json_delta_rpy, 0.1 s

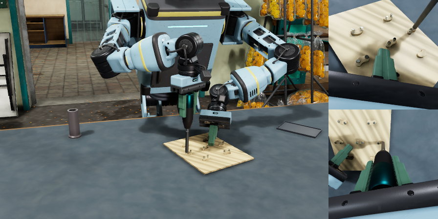R 568 -126 158, 0 0 -100, 50 -87 0, 35. L 519 -20 22, 72 -41 -56, -50 -87 0, 0. Base. Camera 1534 -445 513, -92 23 -32, 24 97 0

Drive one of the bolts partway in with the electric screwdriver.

{"right": {"position": {"x": 0.1, "y": 0.0, "z": -0.5}, "grip": 0.23}}
